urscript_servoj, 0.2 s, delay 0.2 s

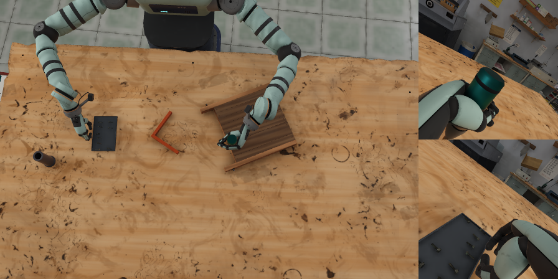R joints 66 76 -35 94 94 -69 51, 658 -309 35, -2 22 -98, 100 8 0, 2, tips 14 28 90, 15 50 91, 5 36 62. L joints 68 67 -27 87 -91 46 -128, 711 207 173, 12 -96 -27, -97 -18 19, 0, tips 15 -44 99, 20 -45 104, 4 -34 100. Torso joints 82. Base. Camera 1036 175 1466, -25 -1 -97, -5 100 1
servoj([1.1496, 1.3224, -0.6177, 1.6468, 1.6413, -1.2080, 0.8984]) # right
rq_move(248) # right
set_thumb([0.014, 0.028, 0.090]) # right
set_index([0.015, 0.050, 0.091]) # right
set_middle([0.005, 0.036, 0.062]) # right
servoj([1.1930, 1.1659, -0.4666, 1.5129, -1.5958, 0.8054, -2.2326]) # left
rq_move(255) # left
set_thumb([0.015, -0.044, 0.099]) # left
set_index([0.020, -0.045, 0.104]) # left
set_middle([0.004, -0.034, 0.100]) # left
set_torso([0.082])
set_base([0.000, 0.000, 0.0000])

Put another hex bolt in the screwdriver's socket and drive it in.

servoj([1.1499, 1.3232, -0.6179, 1.6484, 1.6401, -1.2086, 0.9002]) # right
servoj([1.0362, 1.1605, -0.3324, 1.6019, -1.5111, 0.6813, -2.3038]) # left
set_thumb([0.025, -0.060, 0.089]) # left
set_index([0.016, -0.025, 0.094]) # left
set_middle([0.004, -0.033, 0.099]) # left
